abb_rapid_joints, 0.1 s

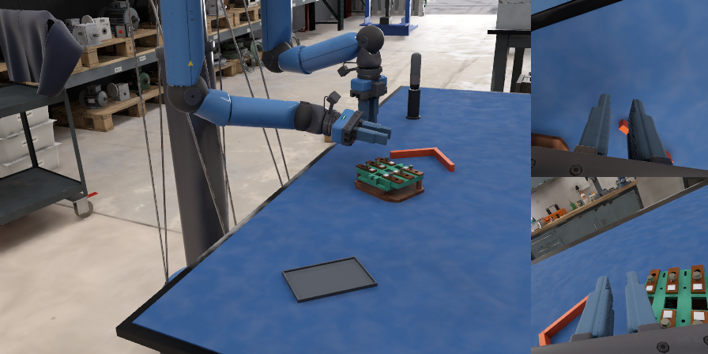R joints -52 -11 88 -90 -50 -66, 465 2 117, 99 2 -13, -1 -97 -23, 18. L joints -9 -10 118 1 -108 -17, 365 168 97, 0 -1 -100, 44 90 -1, 22. Torso joints 716. Base. Camera 852 -1228 559, -47 79 -39, 87 49 -6
T_ROB_R: MoveAbsJ [-52.2,-10.9,87.5,-90.4,-50.3,-65.7], vmax, fine, tool0;
T_ROB_R: g_MoveTo 18.4;
T_ROB_L: MoveAbsJ [-9.2,-9.6,117.9,0.6,-108.2,-16.6], vmax, fine, tool0;
T_ROB_L: g_MoveTo 22.4;
Set_torso [716.3];
Set_base [0.0,0.0,0.0];

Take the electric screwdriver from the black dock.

T_ROB_R: MoveAbsJ [-52.1,-11.1,87.8,-90.8,-50.2,-65.4], vmax, fine, tool0;
Set_base [0.0,0.1,0.0];
